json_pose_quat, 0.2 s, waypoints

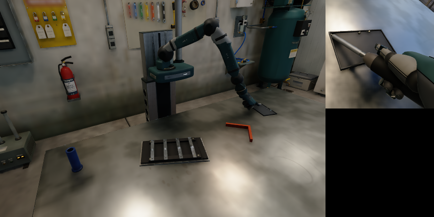R 482 391 6, -26 12 -96, 92 33 -20, 0, tips 66 96 79, 21 35 76, 5 32 69. Base. Camera 1212 -543 600, -81 35 -47, 42 91 -5
{"arm": {"position": [0.482, 0.391, 0.006], "rotation": [0.140, -0.578, -0.803, 0.026], "gripper": 0.000, "thumb": [0.066, 0.096, 0.079], "index": [0.021, 0.035, 0.076], "middle": [0.005, 0.032, 0.069]}, "base": [0.000, 0.000, 0.000]}

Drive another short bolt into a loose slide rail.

{"arm": {"position": [0.484, 0.393, 0.006], "rotation": [0.137, -0.578, -0.804, 0.028], "thumb": [0.064, 0.095, 0.080], "index": [0.021, 0.035, 0.071], "middle": [0.005, 0.035, 0.061]}}
